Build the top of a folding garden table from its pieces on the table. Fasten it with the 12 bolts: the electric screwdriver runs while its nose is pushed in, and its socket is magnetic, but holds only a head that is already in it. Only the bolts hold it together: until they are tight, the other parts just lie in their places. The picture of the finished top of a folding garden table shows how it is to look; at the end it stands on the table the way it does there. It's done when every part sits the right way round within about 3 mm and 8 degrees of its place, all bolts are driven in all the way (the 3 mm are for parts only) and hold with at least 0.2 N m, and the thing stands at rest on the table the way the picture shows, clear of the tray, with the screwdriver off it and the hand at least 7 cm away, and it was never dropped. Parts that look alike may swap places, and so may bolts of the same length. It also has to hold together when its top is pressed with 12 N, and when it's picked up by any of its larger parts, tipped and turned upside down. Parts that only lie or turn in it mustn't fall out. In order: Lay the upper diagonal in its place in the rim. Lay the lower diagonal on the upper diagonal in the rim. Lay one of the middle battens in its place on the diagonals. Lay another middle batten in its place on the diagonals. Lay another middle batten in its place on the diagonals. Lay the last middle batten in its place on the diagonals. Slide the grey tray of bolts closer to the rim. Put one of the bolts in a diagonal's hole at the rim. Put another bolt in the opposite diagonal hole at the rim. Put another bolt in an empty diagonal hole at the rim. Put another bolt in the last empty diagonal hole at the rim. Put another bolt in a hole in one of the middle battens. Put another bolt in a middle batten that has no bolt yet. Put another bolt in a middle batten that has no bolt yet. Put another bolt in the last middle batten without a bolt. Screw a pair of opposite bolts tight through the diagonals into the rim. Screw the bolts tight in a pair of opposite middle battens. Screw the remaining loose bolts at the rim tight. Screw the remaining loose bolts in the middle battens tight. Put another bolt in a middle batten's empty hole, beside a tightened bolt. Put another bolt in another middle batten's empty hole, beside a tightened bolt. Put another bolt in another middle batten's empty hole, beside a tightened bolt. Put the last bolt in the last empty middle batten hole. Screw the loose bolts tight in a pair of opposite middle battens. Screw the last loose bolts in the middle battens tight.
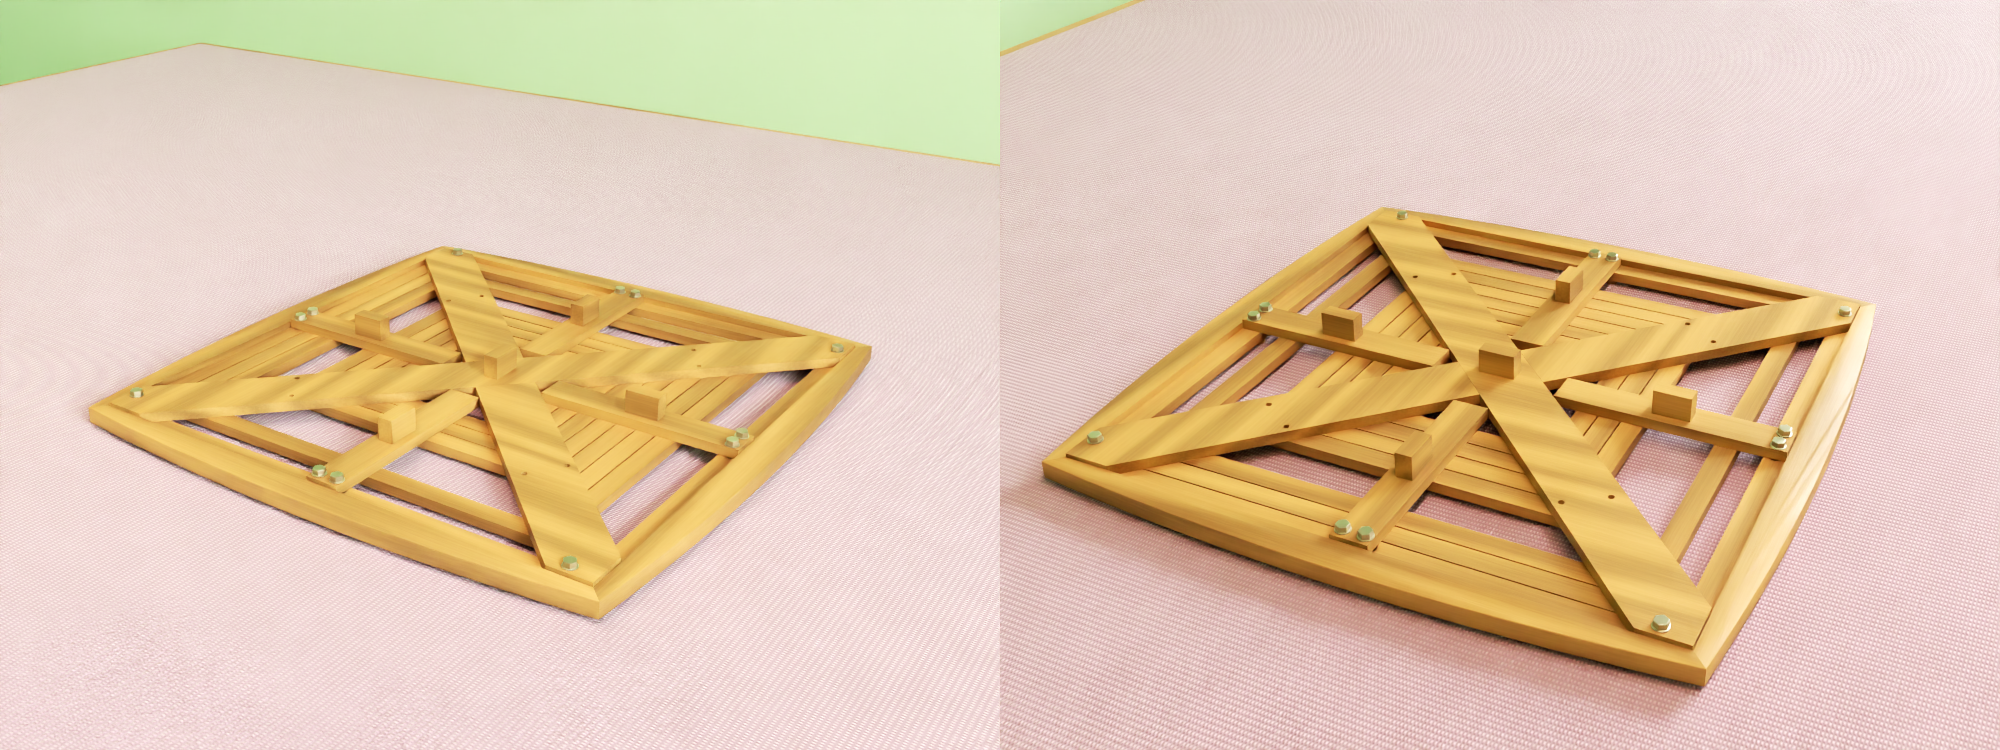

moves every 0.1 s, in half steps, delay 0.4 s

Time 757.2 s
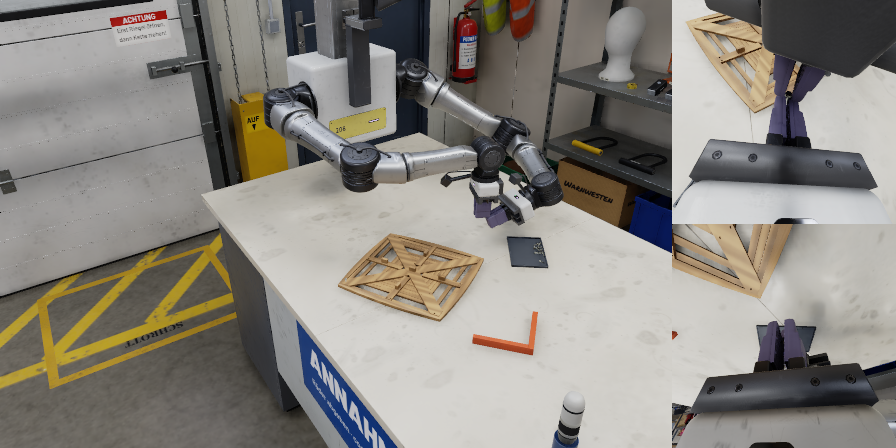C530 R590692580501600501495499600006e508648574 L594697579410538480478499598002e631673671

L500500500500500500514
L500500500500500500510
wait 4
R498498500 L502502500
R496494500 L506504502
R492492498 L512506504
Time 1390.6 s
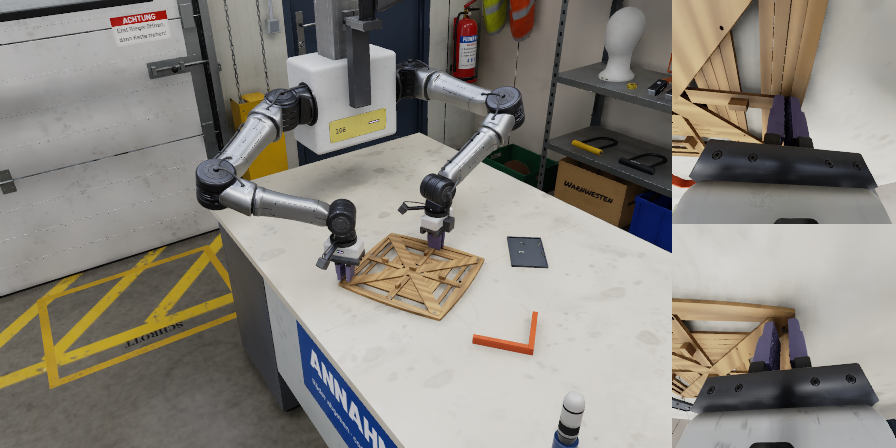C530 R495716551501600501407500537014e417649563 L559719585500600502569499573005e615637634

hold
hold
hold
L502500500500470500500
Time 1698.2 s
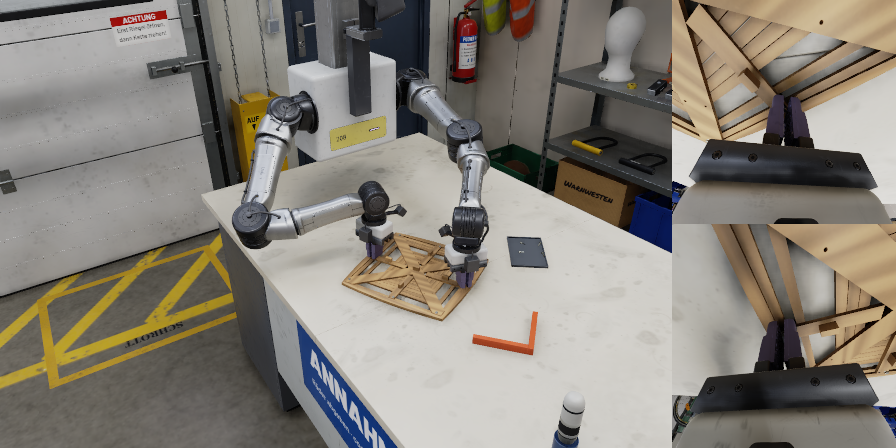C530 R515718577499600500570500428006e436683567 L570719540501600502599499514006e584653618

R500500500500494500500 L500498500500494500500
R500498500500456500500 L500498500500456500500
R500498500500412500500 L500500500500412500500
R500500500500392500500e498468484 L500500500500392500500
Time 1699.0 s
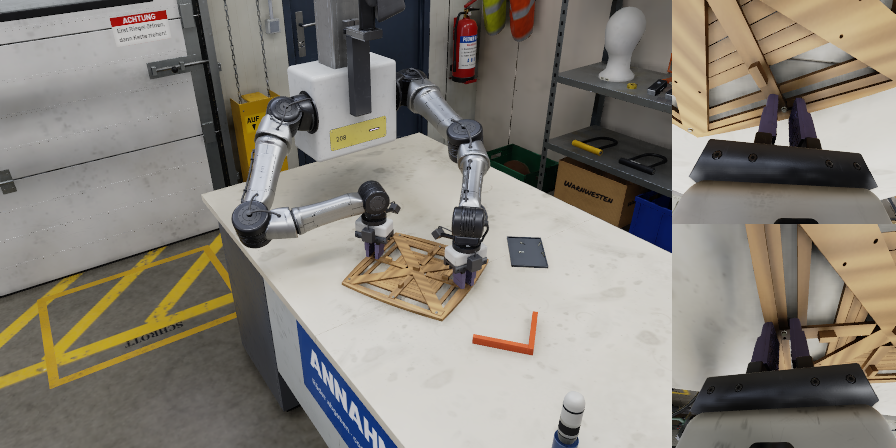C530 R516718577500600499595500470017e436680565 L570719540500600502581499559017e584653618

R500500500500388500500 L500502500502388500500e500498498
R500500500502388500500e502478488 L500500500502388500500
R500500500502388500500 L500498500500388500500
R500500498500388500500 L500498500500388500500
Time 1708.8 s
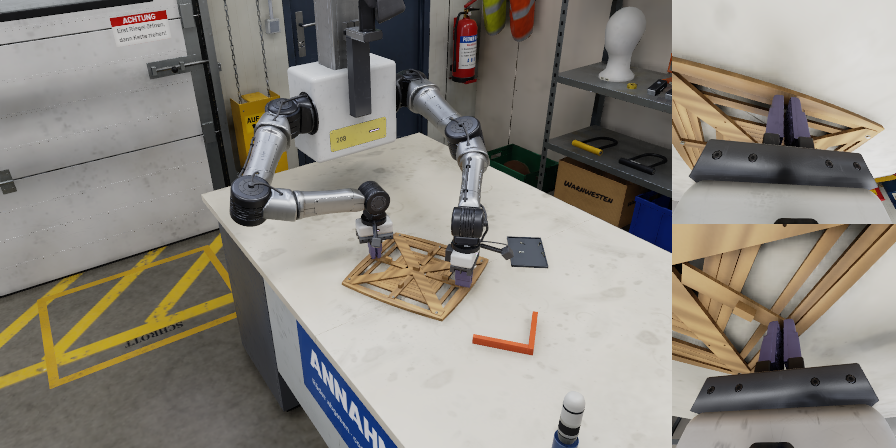C530 R515718578500600501400500492005e438660558 L572719540501600499449500414006e584651617

R502504502500614498500 L500502500500614500500
R502504500500612498500 L500502500500612500500
R502504500500612500500 L500502500500612500500e502500500
R502504500500614500500e500520506 L500502500500614500500
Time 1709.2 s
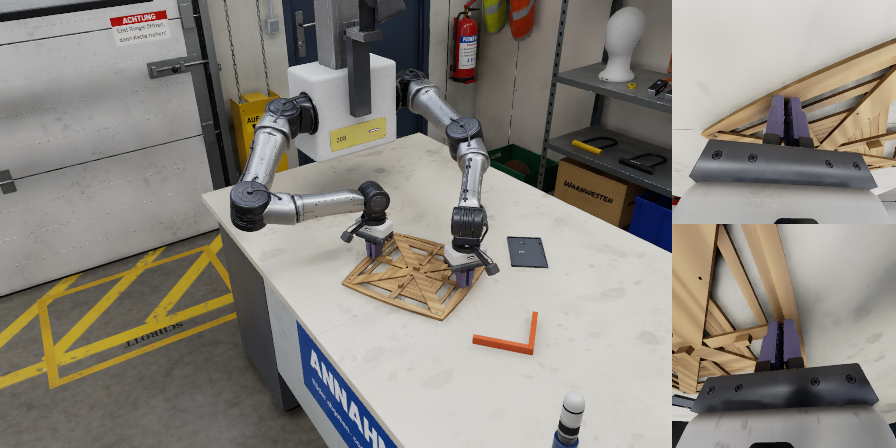C530 R516718579500600501429499571005e437664559 L572719539500600499402499483006e584651618

R502504500500614498500 L500502500500612500500
R504504500500612498500 L500502500500612500500
R502502500500612500500 L500502500500614500500
R502502498498612500500 L500502500500612500500
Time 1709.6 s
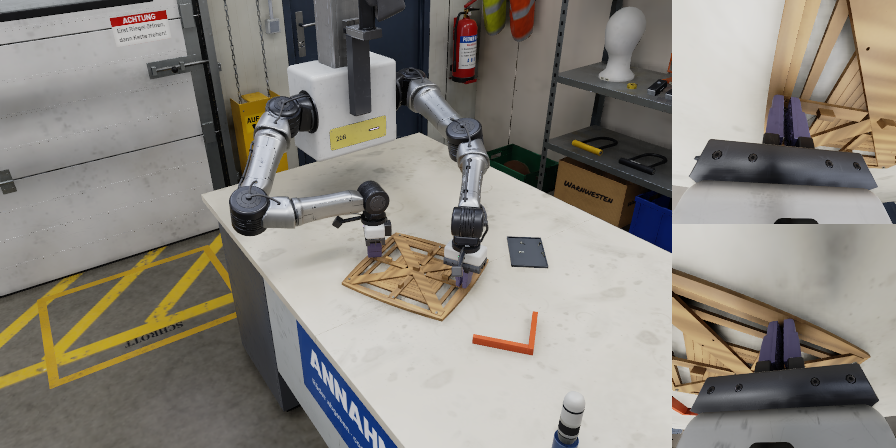C530 R516718578501600500507500600005e436669561 L571719539499600500423499563006e584652618

R502502498498614500500 L500502500500612500500e498498500
R502502498500614498500 L500502500500612500500
R502504498500614498500 L500502500500614500500
R502504498498612500500 L500502500500614500500
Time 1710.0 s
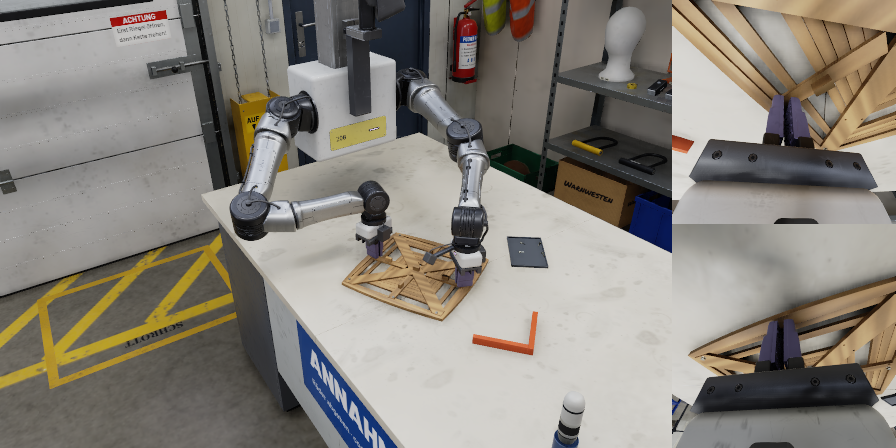C530 R517718578500600500580500560005e436674563 L570719539499600501498499600006e584653618

R500504498498612502500e502524510 L500500502500612500500e500500500
R500504498500592500500 L500500502500590500500
R500504498500548500500 L500500500500546500500
R500502500500514500512 L500500500500512500511
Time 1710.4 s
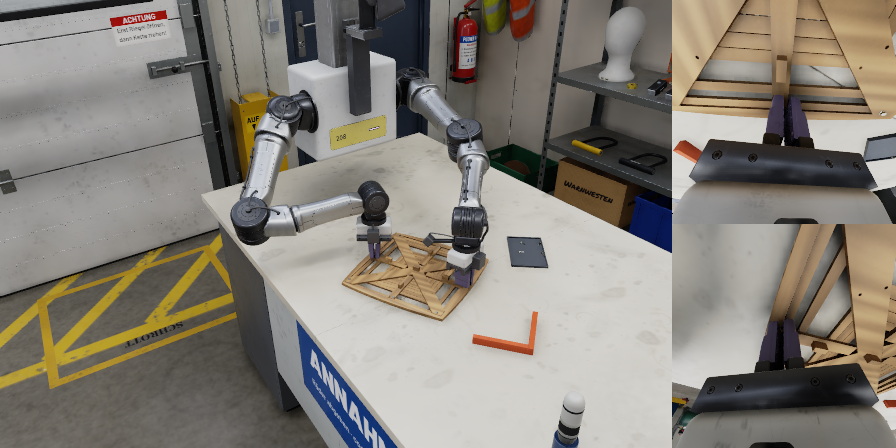C530 R516718577500600500598500478005e435679565 L570719540500600501574499567006e584653618

hold
hold
R500500500 L500498500
R500498500500478500500 L500498500500478500500
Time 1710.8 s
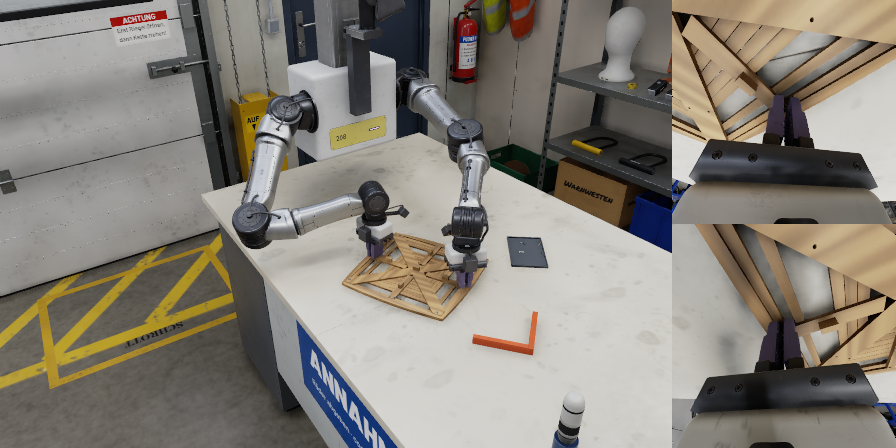C530 R516718577499600500566500425005e436683567 L570719540501600501599499510006e584653618

R500498498500432500500 L500498500500434500500
R500500498500400500500 L500500500500400500500e500496498
R500500500500388500500 L500502500500388500500
R500500500500388500500 L500500500500388500500
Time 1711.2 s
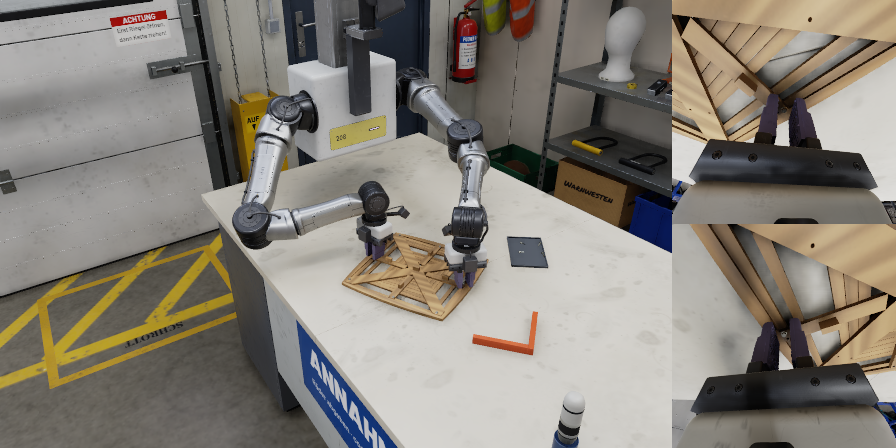C530 R516719577499600500565501424017e436683568 L570719540501600501599499510017e584653618

R500500500500388498500 L500500500500388502500e498496498
R500500500500388498500 L500500500500388500500
R500500500500386500500 L500498500500388500500
R500500500500386500500 L500500500500388500500
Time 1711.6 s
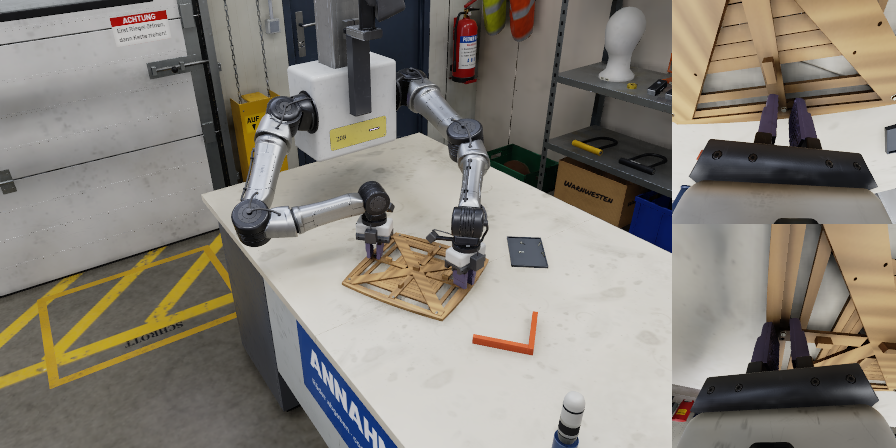C530 R516718577499600499598500480017e436679565 L570719540500600501573499569017e584653618

R500500500500388500500e502472488 L502500500500388500500e498496498
R500500500500388500500 L500500500500386500500
R500500498500388500500 L498500500500388500500
R500500500500388500500 L500502500500388500500e500496498
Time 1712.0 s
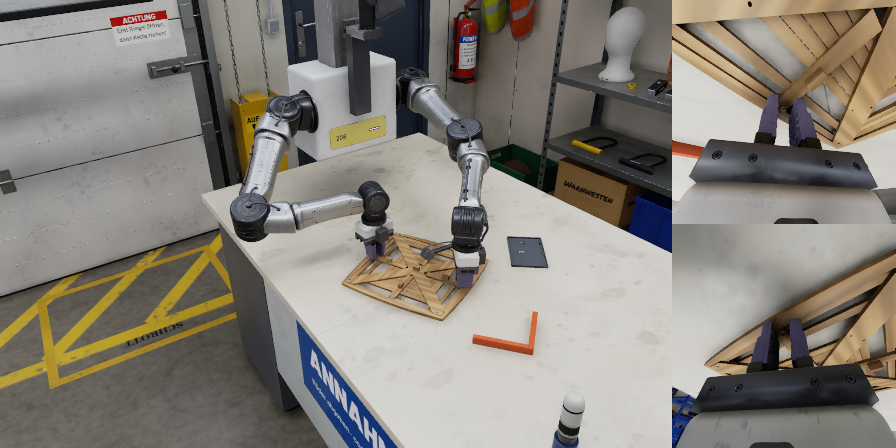C530 R517719577501600500579500561017e436674563 L570719539499600501496499600017e584652618

R500500502500388500500e504476490 L500500502500388500500
R500498500500388500500 L500498500500388500500
R500498498500388500500 L500498500500388502500
R500500500500388500500 L498502500500386502500
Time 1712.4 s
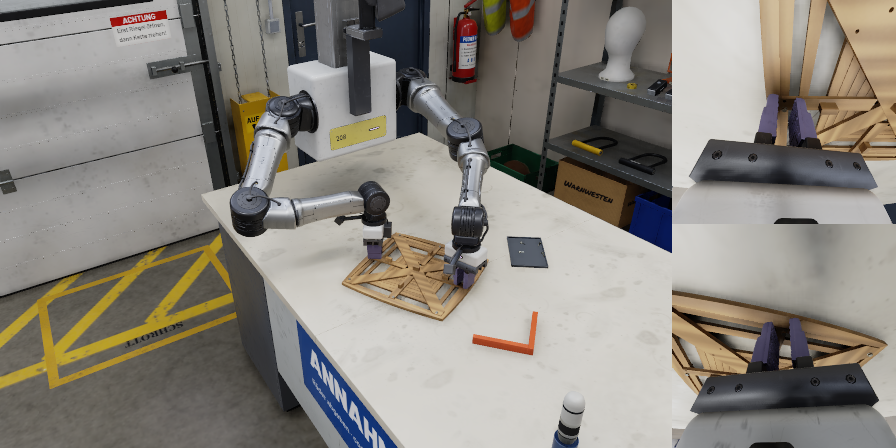C530 R517719578501600500505500600017e436668561 L571719539499600500422499562017e584652618

R500500502500388500500 L500500500500388500500e498496498
R500500502500388500500 L500500500500388500500
R500500500500388500500 L500500500500388500500
R502500498500386500500e508476494 L500500500500388500500e496494498
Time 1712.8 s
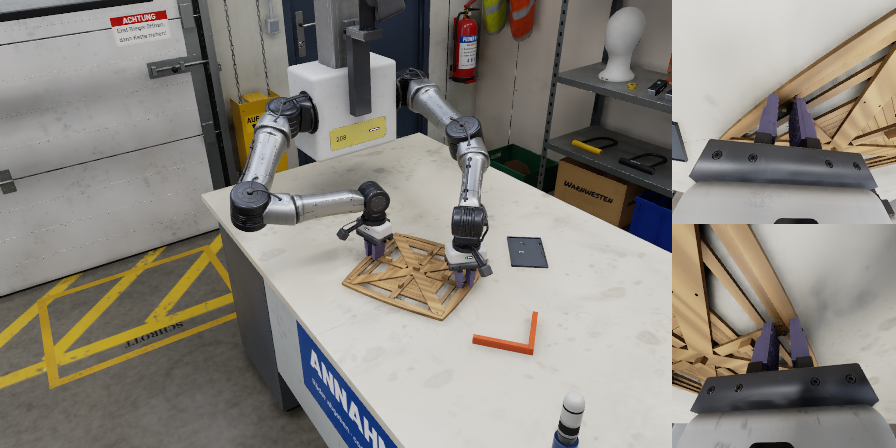C530 R516718578501600501421500561017e437663559 L572719539499600499404499471017e584651618

R500500500500388502500 L500500500500388500500
R500498500500388502500 L500500500500388500500
R500500500500386500500 L500502502500386500500
R500500500500388500500 L500500500500386500500e498494498
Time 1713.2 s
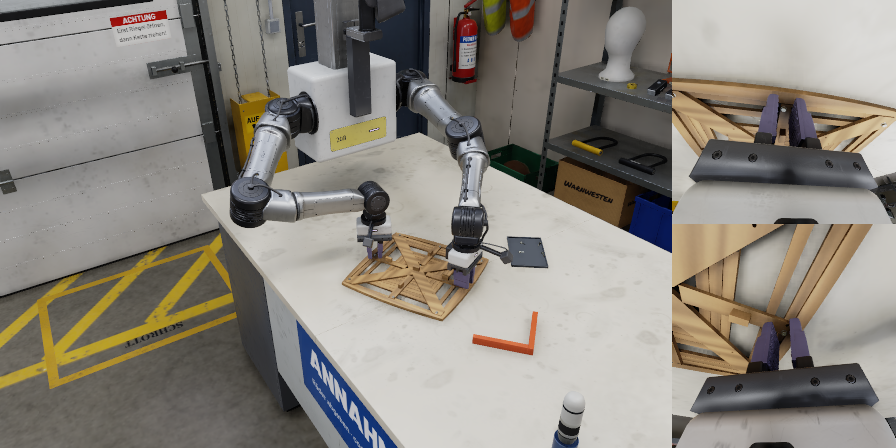C530 R515718579500600501400500491017e437660558 L572719540500600499450499413017e584651617

R498500500500388500500 L500500500500388500500
R500498498500410500500e506480496 L500500500500410500500
R500500500500454500500 L500498500500454500500
L500498500500488500500
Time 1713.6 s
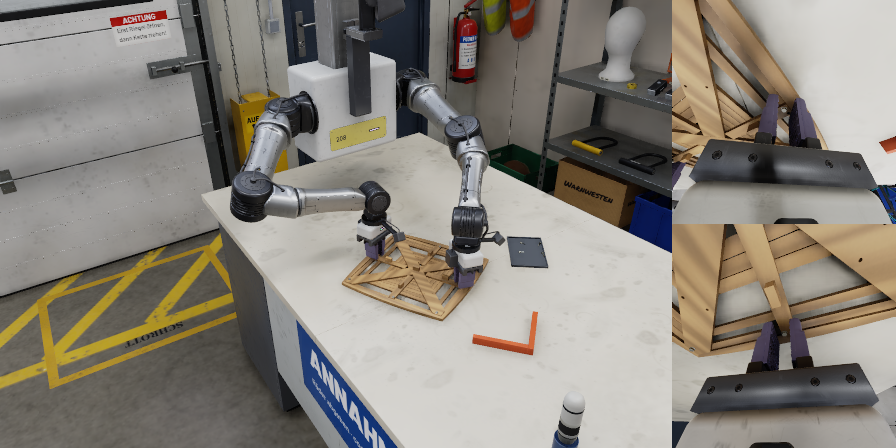C530 R515718578499600501442500418017e439655557 L571719541501600500533499406017e583650617

L500500500
hold
hold
hold
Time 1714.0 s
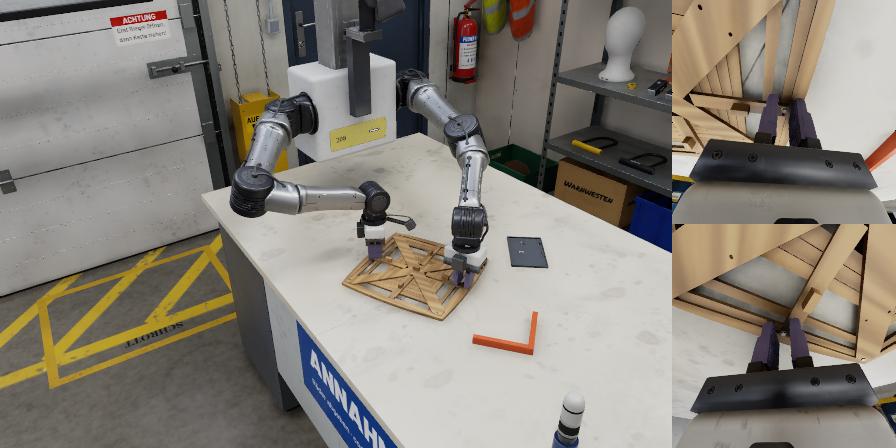C530 R515718577499600500501500400017e440652556 L571719541501600501582499443017e583649617

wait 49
R500500500500498500500
R500500500500496500489 L502500500500500500489
hold
hold
hold
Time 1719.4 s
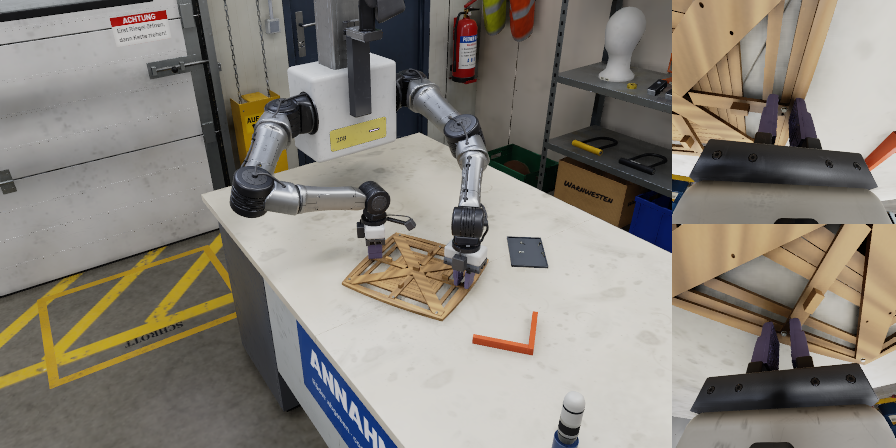C530 R515718577499600500501500400017e440652556 L571719541501600501583499444017e583649617

hold
hold
hold
hold
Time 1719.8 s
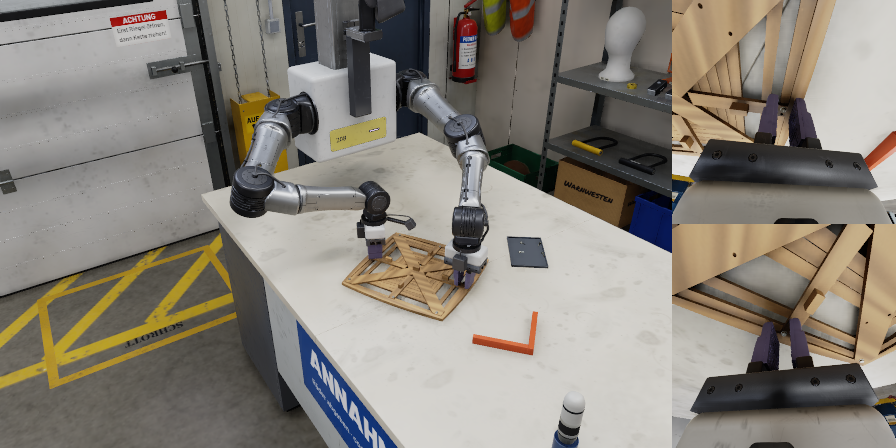C530 R515718577499600500503500400016e440652556 L571719541501600501583499444015e583649617

R500500500500506500500 L500500498500506500500
R500500500500544500500 L500500498500544500500
R500502500502586500500 L500502500500586500500e498500500
R500502498502608500500 L500502500500608500500
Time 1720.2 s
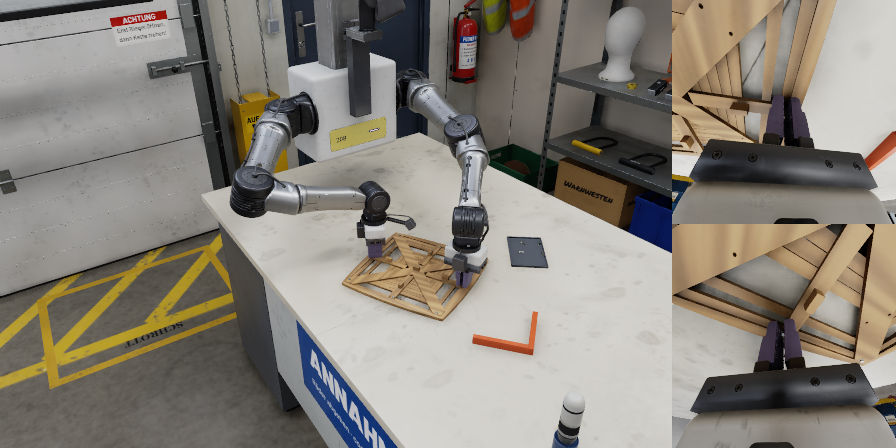C530 R515718577499600500503500400006e440652556 L571719541501600501583499444006e583649617

R500502500500612500500 L500502500500612500500
R500502500500612500500 L500502500500612500500
R500502500500612500500 L500502500500612500500e502502500
R500502500500612500500 L500502500500612500500
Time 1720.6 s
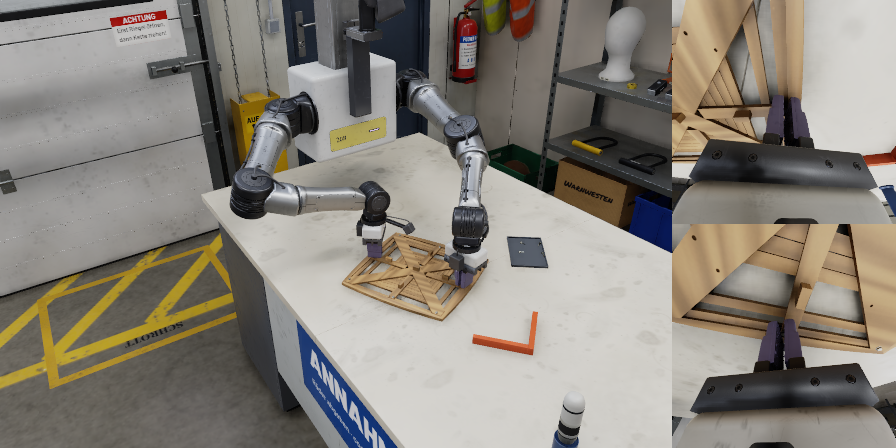C530 R515718578499600501470500405006e439654556 L571719541501600500559499420006e583650617

R500502500500612500500e496514504 L500502500500612500500
R500502500500612500500 L500502502500612500500
R500502500500614500500 L500502502500614500500
R500502500500612500500 L500502502500612500500e496502500
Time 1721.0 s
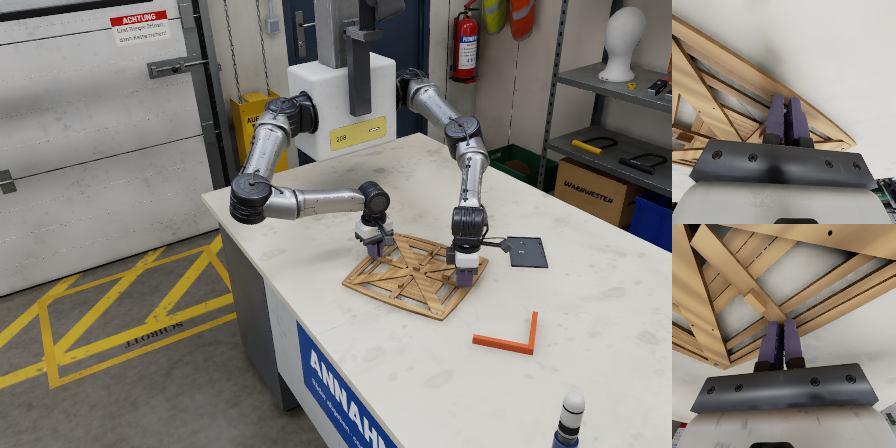C530 R515718578500600502408500461006e438658557 L572719540501600499478499402006e583650617

R500502500500612500500 L500502500502612500500
R500502500500612500500 L500502500500614500500
R500502500500612500500 L500502500500614500500
R502502500500612500500 L500502500500612500500e502500498
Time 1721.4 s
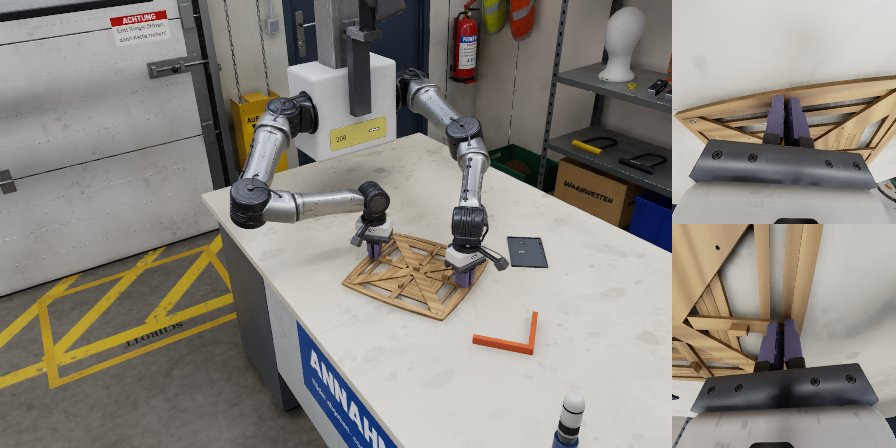C530 R516718579500600502410500544006e437662558 L572719539500600498412499453006e584651618

R502502500500614500500 L500502500500612500500
R500502500498614500500e500520506 L500500500500614500500
R500500500498612500500 L500500500500614500500
R500500500500612500500 L500500500498612500500
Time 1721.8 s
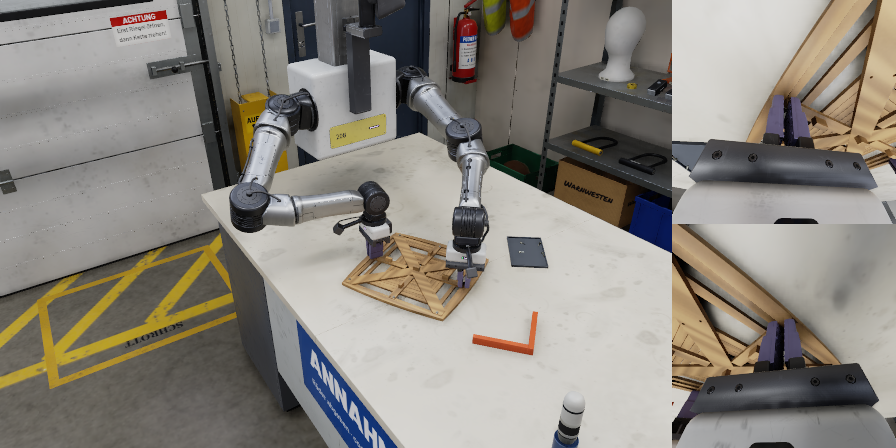C530 R517719578501600501474499597006e436666560 L572719539498600500407499536006e583652618

R500500500500612500500 L500500500498612500500
R500500500500612500500 L500500498500612500500e498498498
R500500500500612500500e500522510 L500500498500612500500
R500500500500612500500 L500500498498612500500
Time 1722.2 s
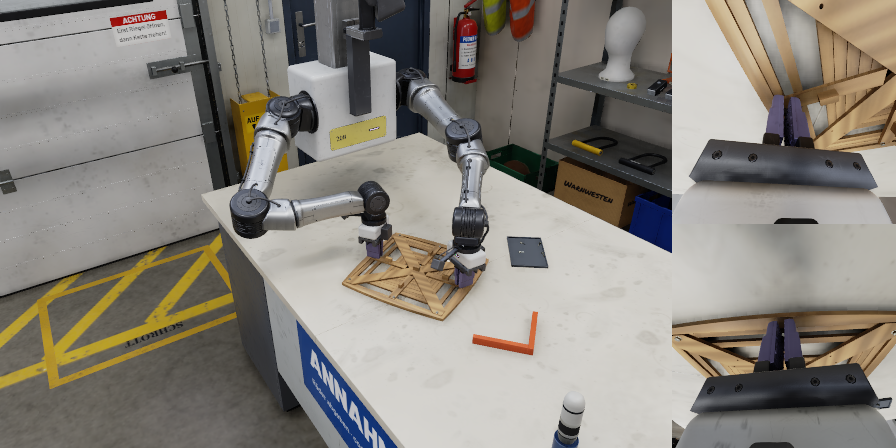C530 R517719577501600500565500576006e436673562 L571719539498600501477498597006e584653618

R500500500500612500500 L502500498498614500500
R500500502500612500500 L502502500500614498500
R500500502500608500500 L502500500500608500500
R500500500500570500500 L500500500500570500500
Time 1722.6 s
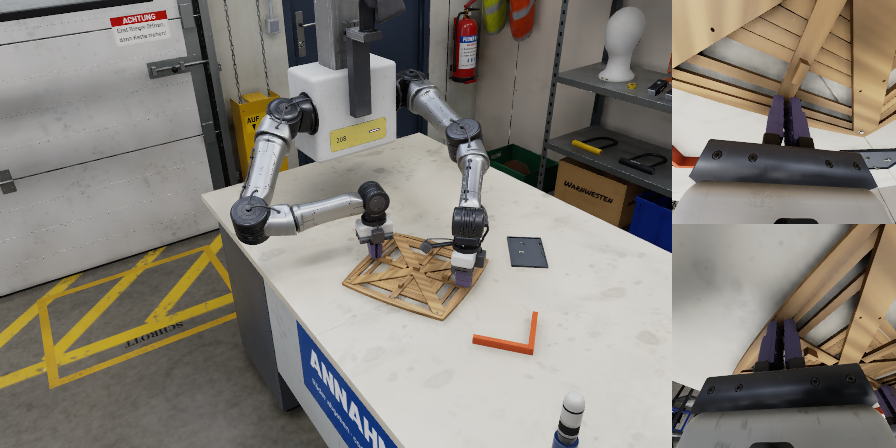C530 R516718577500600499599500511006e435677564 L570719539499600502549498587006e583652618

R500500500500526500511 L500500500500524500511
L500498500
R500498500 L500498500500500500500
hold
